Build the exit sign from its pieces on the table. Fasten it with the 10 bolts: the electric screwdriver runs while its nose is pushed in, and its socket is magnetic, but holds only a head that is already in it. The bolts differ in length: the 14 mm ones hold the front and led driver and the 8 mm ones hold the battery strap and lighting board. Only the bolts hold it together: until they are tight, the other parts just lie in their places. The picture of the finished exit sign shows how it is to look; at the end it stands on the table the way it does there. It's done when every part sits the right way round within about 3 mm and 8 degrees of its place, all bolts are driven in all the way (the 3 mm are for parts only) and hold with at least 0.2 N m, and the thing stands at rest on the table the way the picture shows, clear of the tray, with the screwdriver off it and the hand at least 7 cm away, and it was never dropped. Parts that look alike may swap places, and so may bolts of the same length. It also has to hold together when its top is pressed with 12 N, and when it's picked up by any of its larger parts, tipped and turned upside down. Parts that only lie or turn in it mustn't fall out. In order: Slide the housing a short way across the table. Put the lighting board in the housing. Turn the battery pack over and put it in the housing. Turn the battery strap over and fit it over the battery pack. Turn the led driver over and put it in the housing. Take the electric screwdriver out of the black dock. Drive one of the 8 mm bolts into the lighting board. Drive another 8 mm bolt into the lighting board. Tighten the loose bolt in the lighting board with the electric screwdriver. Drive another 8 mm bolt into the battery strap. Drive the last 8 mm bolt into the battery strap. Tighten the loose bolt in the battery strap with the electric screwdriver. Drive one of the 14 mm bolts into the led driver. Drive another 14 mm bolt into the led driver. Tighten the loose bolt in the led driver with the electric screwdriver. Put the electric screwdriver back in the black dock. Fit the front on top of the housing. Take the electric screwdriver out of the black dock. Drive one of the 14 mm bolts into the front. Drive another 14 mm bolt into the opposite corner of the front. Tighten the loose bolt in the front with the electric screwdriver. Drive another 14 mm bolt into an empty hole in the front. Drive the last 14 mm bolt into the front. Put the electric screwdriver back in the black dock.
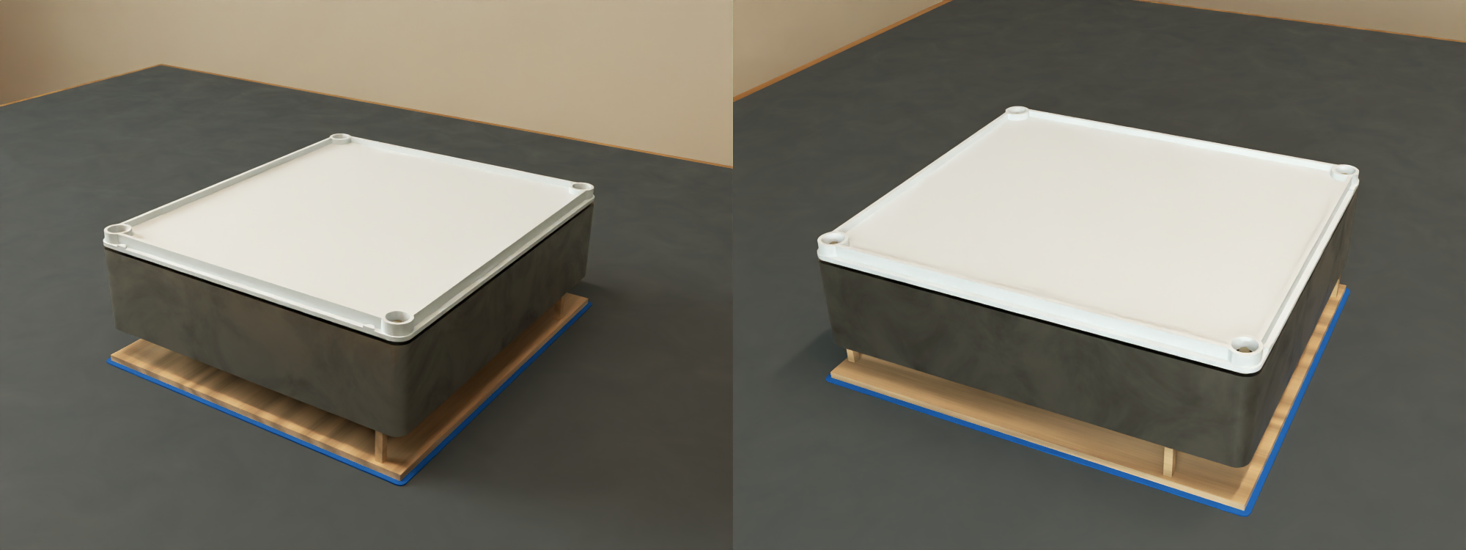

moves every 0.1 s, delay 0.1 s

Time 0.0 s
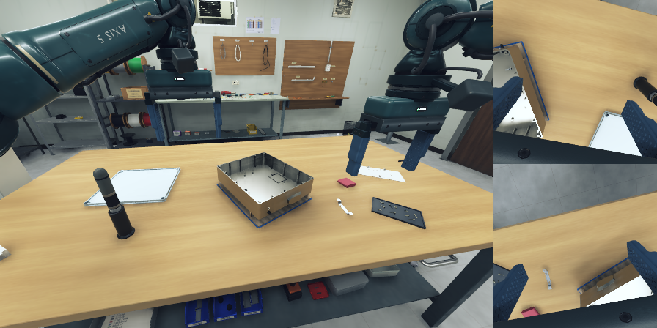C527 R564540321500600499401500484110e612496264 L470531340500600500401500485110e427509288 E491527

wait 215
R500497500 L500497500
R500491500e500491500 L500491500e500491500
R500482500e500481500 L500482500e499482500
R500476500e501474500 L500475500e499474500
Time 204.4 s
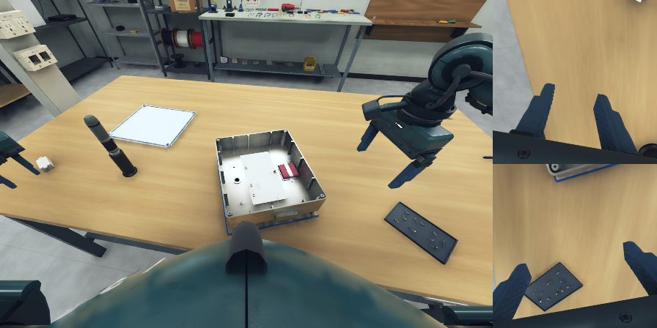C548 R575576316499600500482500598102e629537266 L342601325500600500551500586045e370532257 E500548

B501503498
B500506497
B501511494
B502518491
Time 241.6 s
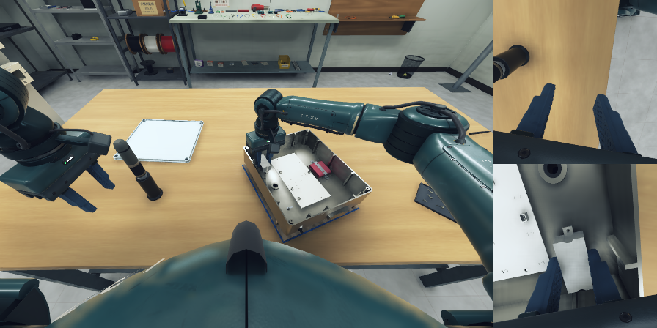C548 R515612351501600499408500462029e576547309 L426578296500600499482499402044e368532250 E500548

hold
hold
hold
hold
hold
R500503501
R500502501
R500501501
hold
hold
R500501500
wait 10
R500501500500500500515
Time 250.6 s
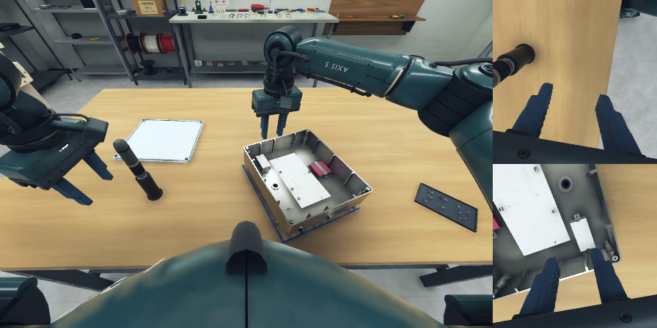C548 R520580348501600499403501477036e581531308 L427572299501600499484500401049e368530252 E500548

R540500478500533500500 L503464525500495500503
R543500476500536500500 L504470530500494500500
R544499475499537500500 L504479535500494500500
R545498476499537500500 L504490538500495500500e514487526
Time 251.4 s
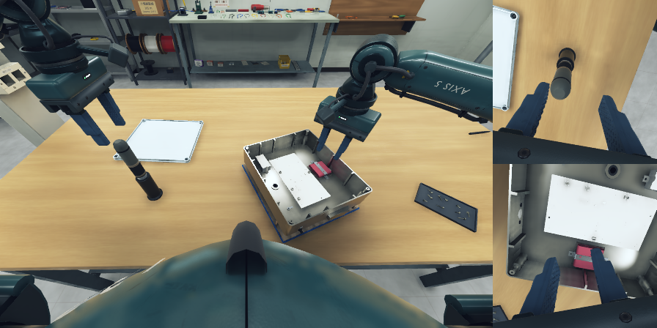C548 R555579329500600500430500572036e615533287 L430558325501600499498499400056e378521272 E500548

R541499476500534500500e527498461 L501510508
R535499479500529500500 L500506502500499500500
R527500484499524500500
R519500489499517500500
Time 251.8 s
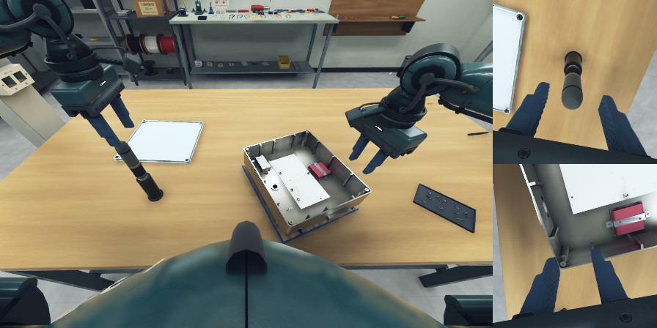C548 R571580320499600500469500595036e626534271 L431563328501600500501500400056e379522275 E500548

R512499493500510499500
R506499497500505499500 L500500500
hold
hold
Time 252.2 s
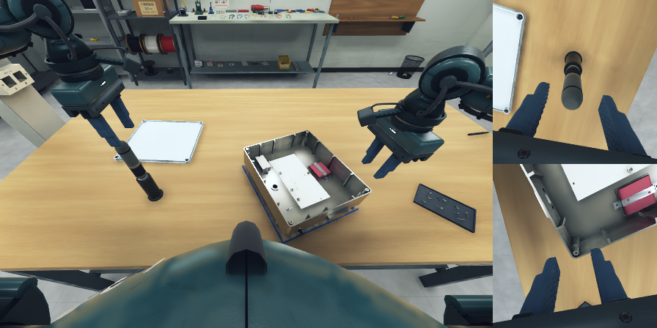C548 R576580317500600500483500599036e629534265 L431563328501600500501500400056e379522275 E500548

hold
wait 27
L499501500
L495505499
L492511499
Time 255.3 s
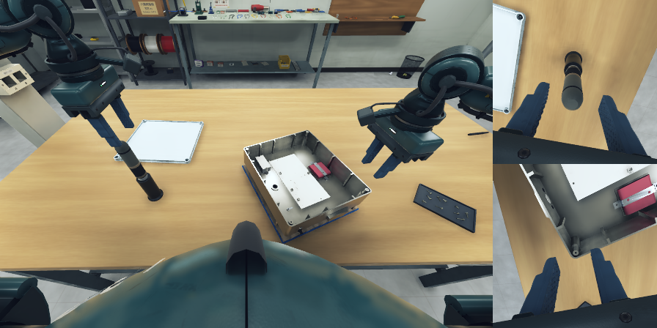C548 R576580317500600500483500599036e629534265 L431563328501600500501500400056e379522275 E500548

L490517498
L490523498
L491528499
L493531500
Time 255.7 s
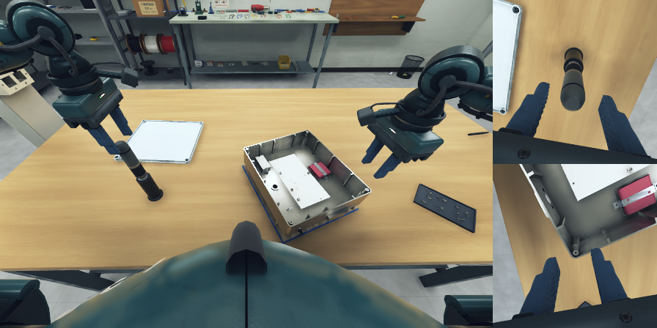C548 R576580317500600500483500599036e629534265 L427570327501600500501500400056e377525272 E500548

L496530501
L498527501
L499522501
L500516500
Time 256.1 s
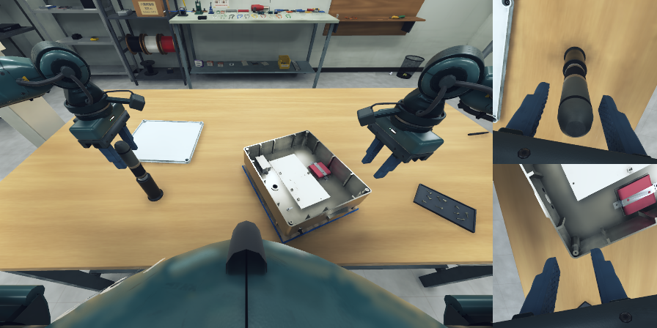C548 R576580317500600500483500599036e629534265 L425582328501600500501500400056e376530270 E500548

L500510500
L500505499
hold
hold
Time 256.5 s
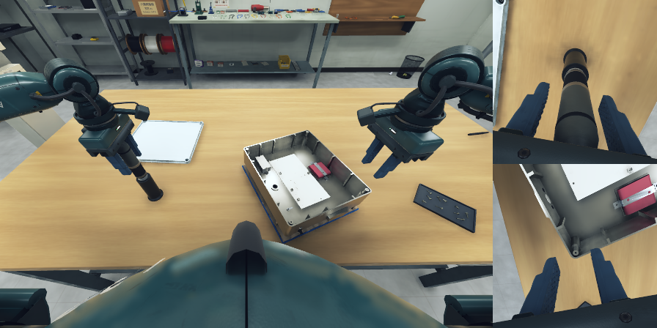C548 R576580317500600500483500599036e629534265 L425587327501600500501500400056e375531270 E500548

L501500500500500500460
hold
hold
hold
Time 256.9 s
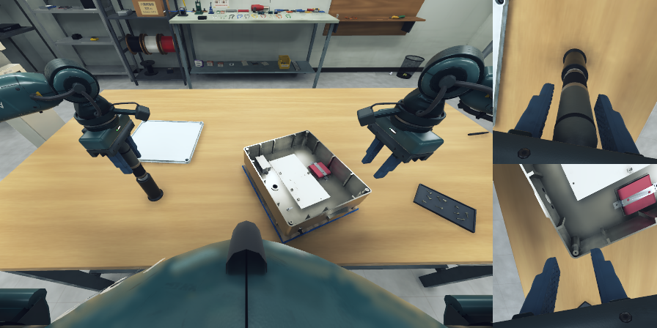C548 R576580317500600500483500599036e629534265 L425587327501600500501500400042e375531270 E500548

hold
hold
hold
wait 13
R498500500 L500499500
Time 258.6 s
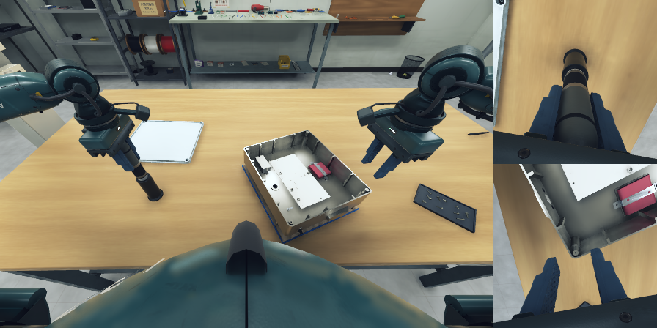C548 R576580317500600500483500599036e629534265 L425587327501600500501500400030e375531270 E500548

R495501500500500500510 L500496500
R489502501500501500500 L500491499
R484504503500502500521 L501485499
R478506505500503500500 L501480499
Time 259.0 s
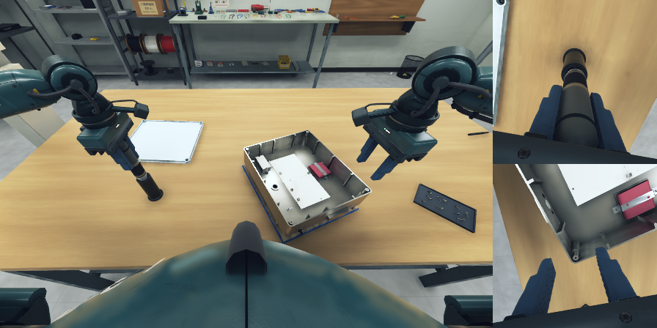C548 R573580318500600500484500599050e628534267 L425585327501600500501500400030e375531270 E500548

R473507506500504500519 L501477500e501490500
R469507508500504501500 L501473499
R467507510500504501519 L501468500
R467509511500504500500 L503465499500498500500
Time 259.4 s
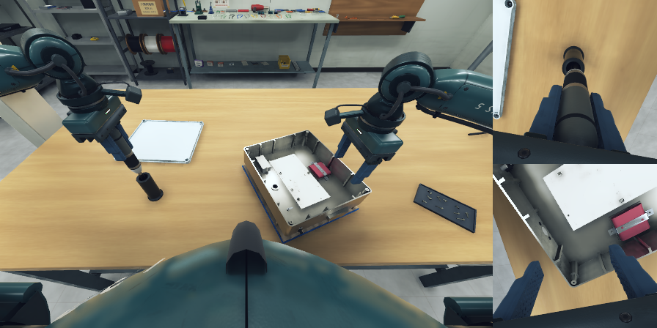C548 R561583321499600499489501599078e623535276 L425575327501600500501500400030e376527270 E500548

R467510511500504500518 L505465498500495500500
R468510511500504500500 L510466494500490501500
R469508510501504500514 L516468491500484501500
R473506508501504500500e480499519 L523471487500477500500
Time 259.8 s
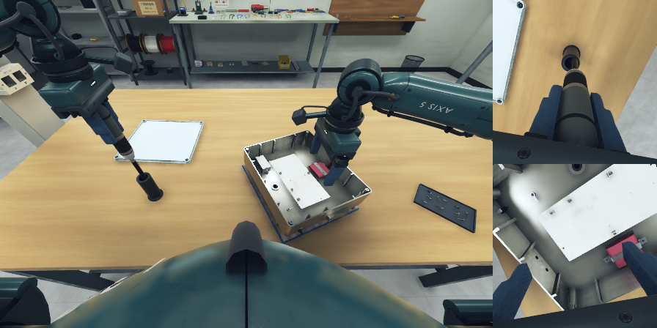C548 R547587325500600499495501600105e614536288 L429560325500600500511500401030e377523272 E500548

R477505506500503501500 L528473483500472500500
R483504504500502501500 L530477483500471500500
R489503504 L528483485500473500500
R494501503501501500500 L522488489500479500500
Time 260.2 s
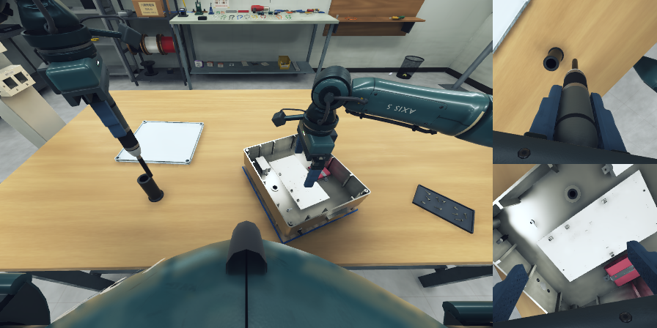C548 R538590328499600499499501600110e606538295 L440552319500600500548500412030e381517275 E500548

R498500501 L515492492500486500500
R500500500500500500500 L509496495500492499500
hold
L500499500500499500500
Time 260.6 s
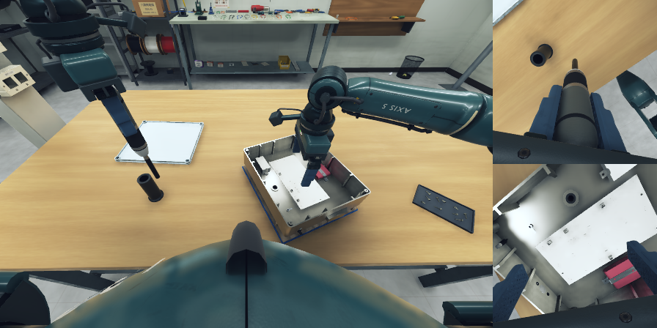C548 R538590328499600500500500600110e605538296 L446549316501600500563500423030e384514278 E500548

hold
L500499500
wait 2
B500498500
B500493499
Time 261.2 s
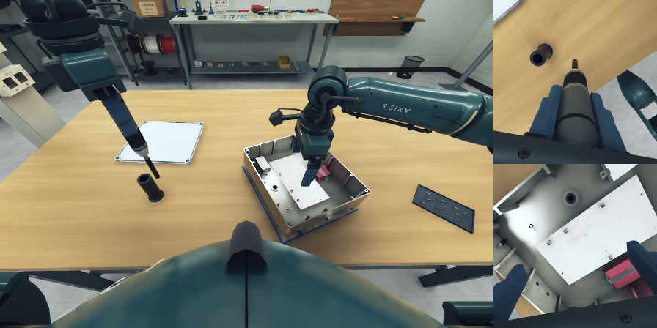C548 R538590328499600500500500600110e605538295 L446549316500600500564500423030e384514278 E500548

B500487497
B500481496
B499476495
B499471494
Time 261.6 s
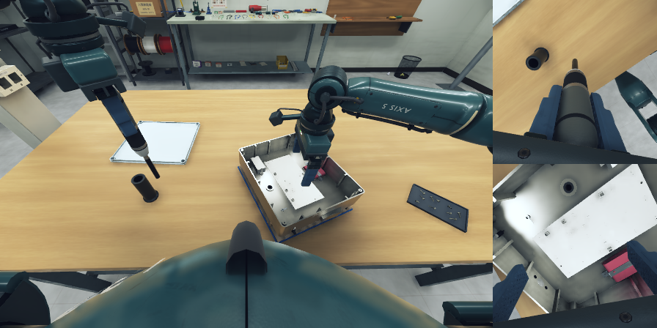C548 R538590328500600500500500600110e605538295 L446549316500600500564500423030e384514278 E500548

B499468493
B500466493
B499464493
B499463493
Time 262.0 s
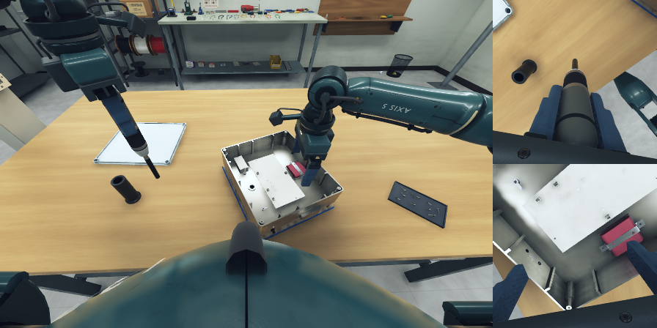C548 R538590328499600500500500600110e605538295 L446549316500600500564500423030e384514278 E500548

B499463493
B500464493
B500467493
B499470494
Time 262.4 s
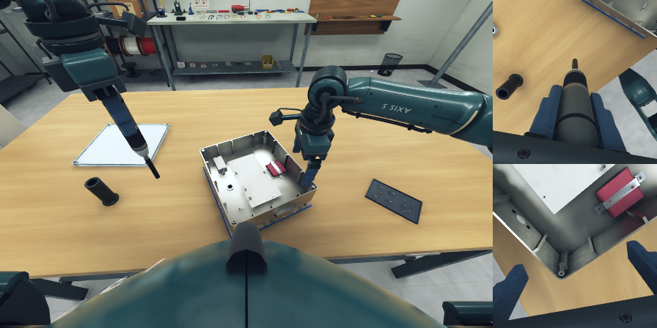C548 R538590328499600500500500600110e605538295 L446549316500600500564500423030e384514278 E500548

B499474495
B499479496
B500485497
B500490498
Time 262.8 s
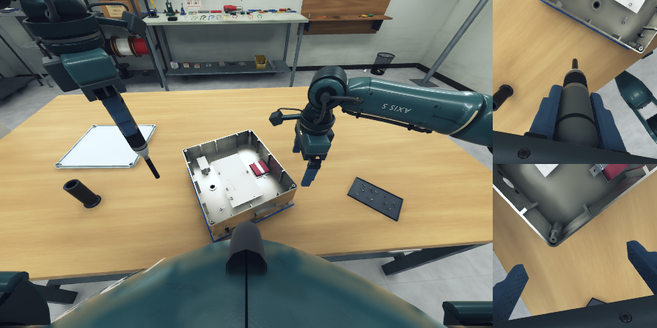C548 R537590328499600500500500600110e605538296 L445549316500600500564500423030e383514278 E500548

hold
B500496499
B500493498
B501486497
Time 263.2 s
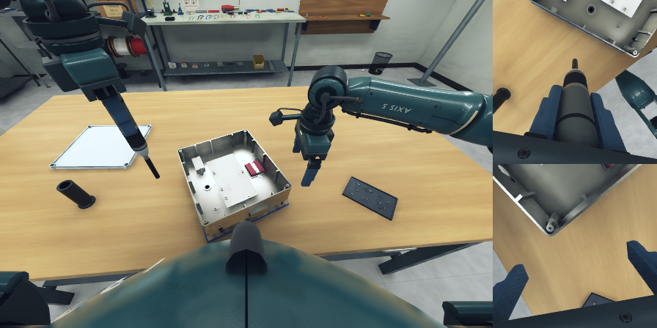C548 R538590328499600500500500600110e605538295 L446549316500600500564500423030e384514278 E500548

B501480496
B501475495
B501471494
B502467494
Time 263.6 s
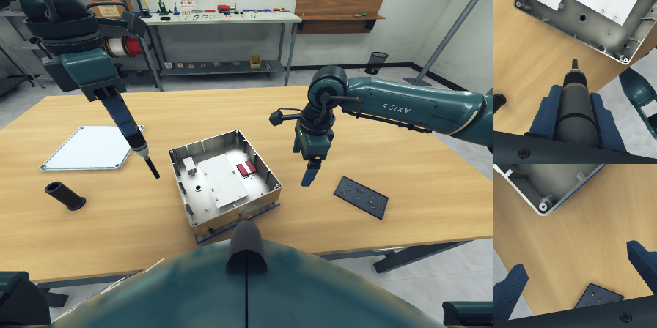C548 R538590328500600500500500600110e605538295 L446549316500600500564500423030e384514278 E500548

B502464493
B502463493
B501463492
B501464493
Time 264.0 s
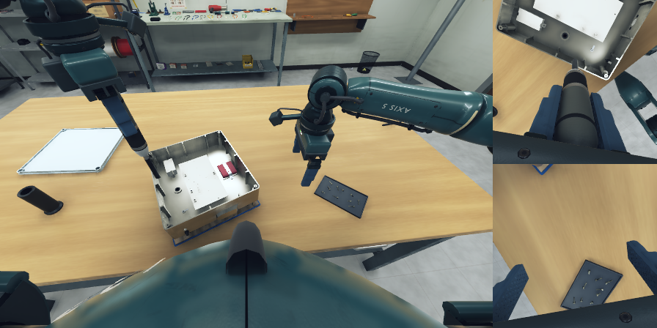C548 R538590328499600500500500600110e605538295 L446549316500600500564500423030e384514278 E500548

B501465493
B502467494
B501470494
B501474495
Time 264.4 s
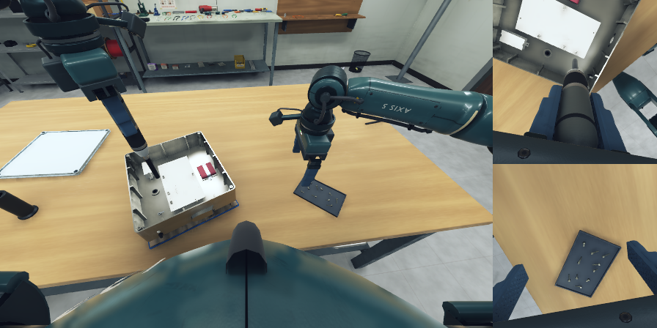C548 R538590328499600500500500600110e605538296 L446549316500600500564500423030e384514278 E500548

B501479495
B501485497
B500491498
hold
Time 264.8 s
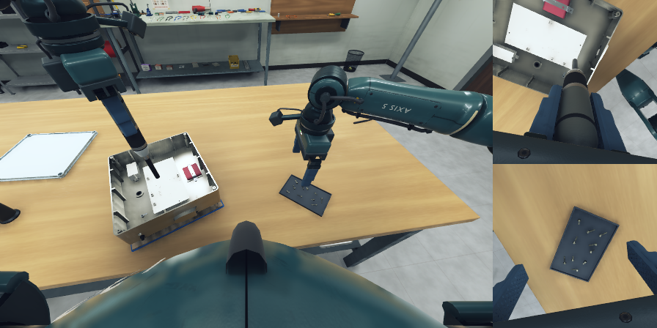C548 R537590328499600500500500600110e605538295 L445549316500600500564500423030e383514278 E500548

hold
hold
hold
hold
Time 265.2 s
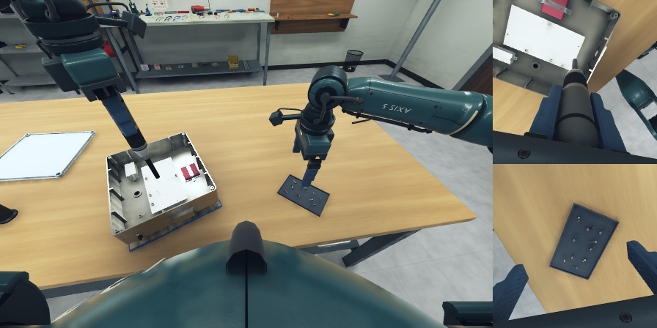C548 R538590328499600500500500600110e605538295 L446549316500600500564500423030e384514278 E500548

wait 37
R500501500
R500504500 L499499500
R500508501
R500512502 L499500501
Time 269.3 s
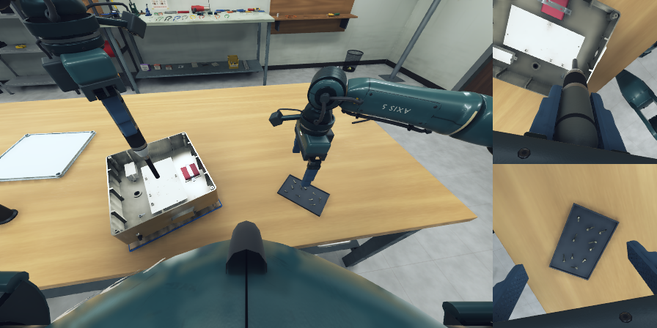C548 R538591328499600500500500600110e605538295 L445549316500600500564500423030e384514278 E500548

R499515502
R498517501 L499499500
R498516500
R499511500
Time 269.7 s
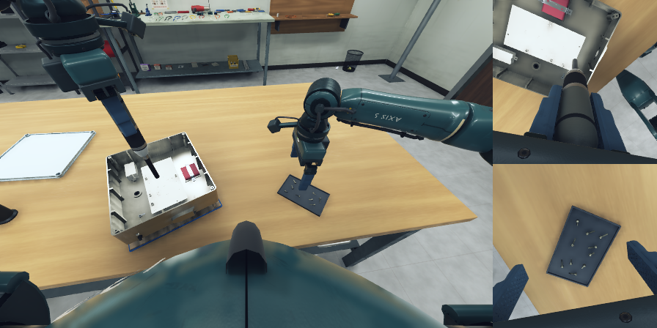C548 R537597329499600500500500600110e605541296 L445549316500600500564500423030e384514278 E500548

R499507500 L500499500
hold
R500501500
hold
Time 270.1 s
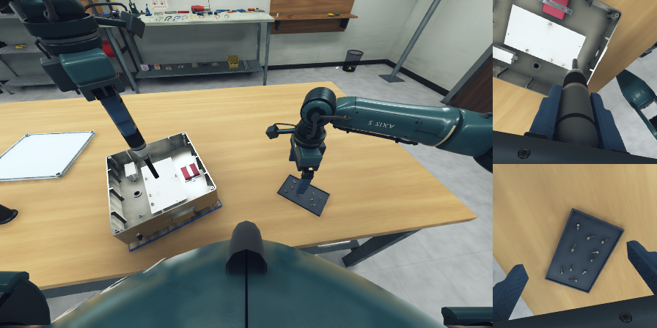C548 R537600329499600500500500600110e604543296 L445549316500600500564500423030e383514278 E500548

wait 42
R500502500
R500503500500501500490
R499505500500502500500
R499507500500503500482
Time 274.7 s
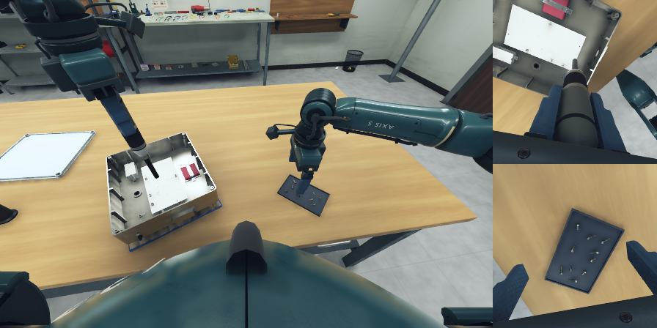C548 R537601329499600500500500600104e604543296 L445549316500600500564500423030e383514278 E500548

R500510499500504500500
R501511500500505500482
R501512500500505500500
R501512501500505500482
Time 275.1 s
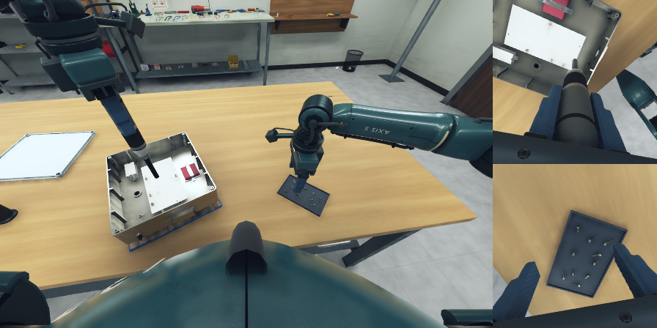C548 R537605329499600500506500600078e604545296 L445549316500600500564500423030e383514278 E500548

R501512501500505500500
R501512500500505500482
R501512500500506500500
R501511500500506500482
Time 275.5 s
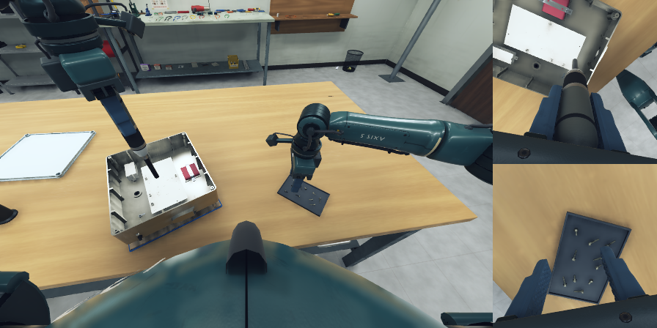C548 R537610329500600499513501599051e604547296 L445549316500600500564500423030e383514278 E500548

R501511500500505500500
R500512500500505500482
R500512501500505500500
R501511501500505500485
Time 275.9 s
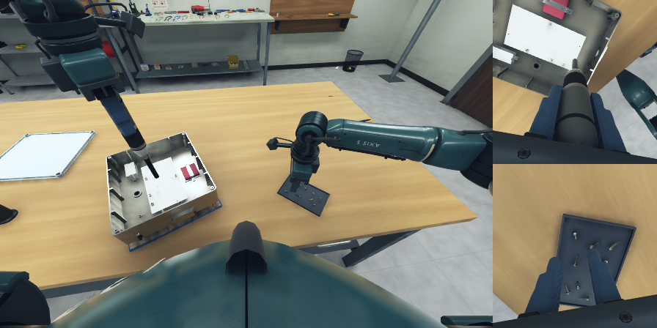C548 R537615330500600499521501598024e603549295 L445549316500600500564500423030e383514278 E500548

R501509500501504500500
R501507500501503500500
R500504500500502500500
R500503500
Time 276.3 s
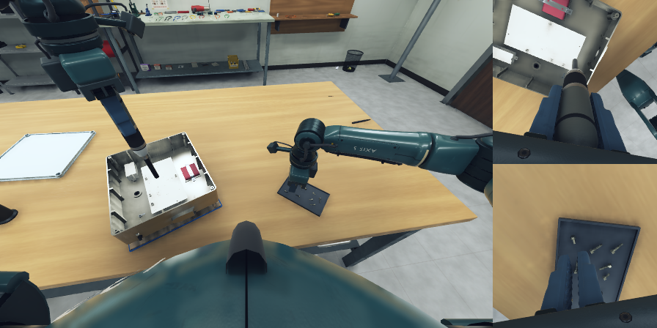C548 R538619330500600500527500596008e603551295 L445549316500600500564500423030e383514278 E500548

hold
hold
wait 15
R500501500
R499504500
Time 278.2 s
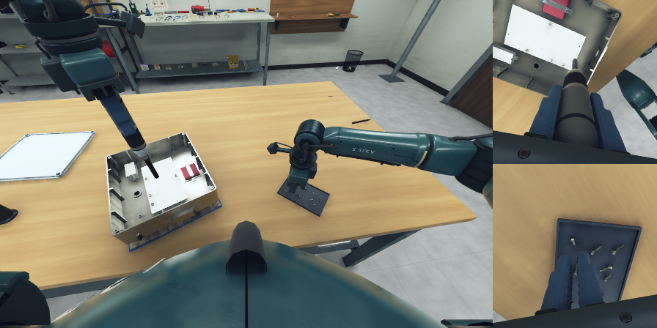C548 R538619330500600500528500596008e603552295 L445549316500600500564500423030e383514278 E500548

R498509501
R498512502
R499512501
R500509500
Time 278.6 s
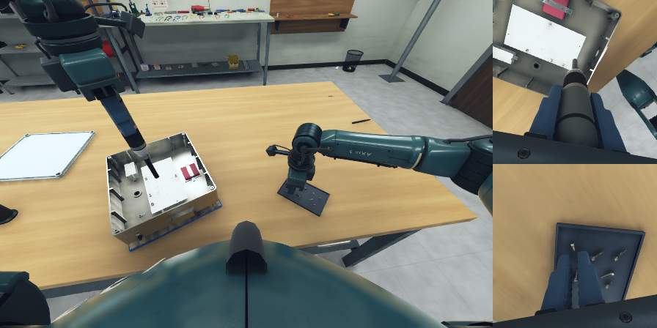C548 R537623330500600500528501596008e602553295 L445549316500600500564500423030e384514278 E500548

R500507500
R500504500
R500502500
R500501500
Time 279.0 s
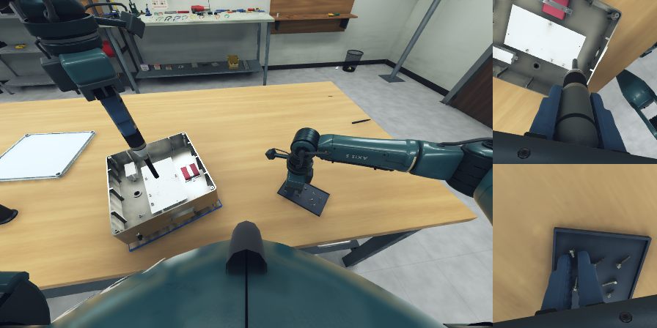C548 R537626330500600500528500596008e601555295 L445549316500600500564500423030e383514278 E500548

R500501500500500500492
hold
hold
hold
